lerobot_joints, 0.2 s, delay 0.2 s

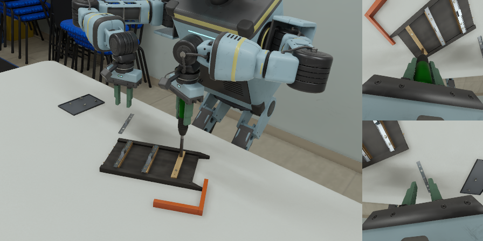R joints 122 35 -94 113 -90 87 -122, 455 -124 862, -1 -1 -100, 36 -93 0, 30. L joints 131 37 -94 111 98 -89 54, 470 144 920, -1 1 -100, -33 -94 0, 31. Torso joints 350. Base. Camera 1243 707 1461, -70 -51 -50, -63 77 8
{"right_j1.pos": 122.5, "right_j2.pos": 34.7, "right_j3.pos": -93.6, "right_j4.pos": 113.2, "right_j5.pos": -90.0, "right_j6.pos": 87.1, "right_j7.pos": -122.4, "right_grip.pos": 27, "left_j1.pos": 131.1, "left_j2.pos": 36.9, "left_j3.pos": -94.0, "left_j4.pos": 110.6, "left_j5.pos": 98.5, "left_j6.pos": -89.4, "left_j7.pos": 53.9, "left_grip.pos": 28, "t1.pos": 349.9, "forward.pos": 0.0, "left.pos": 0.0, "turn_left.pos": 0.0}

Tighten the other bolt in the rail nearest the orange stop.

{"right_j1.pos": 122.5, "right_j2.pos": 34.8, "right_j3.pos": -93.6, "right_j4.pos": 113.2, "right_j5.pos": -90.0, "right_j6.pos": 87.0, "right_j7.pos": -122.4, "right_grip.pos": 27, "left_j1.pos": 131.1, "left_j2.pos": 37.0, "left_j3.pos": -94.0, "left_j4.pos": 110.7, "left_j5.pos": 98.4, "left_j6.pos": -89.2, "left_j7.pos": 53.9, "left_grip.pos": 0, "t1.pos": 349.9, "forward.pos": 0.0, "left.pos": 0.0, "turn_left.pos": 0.0}
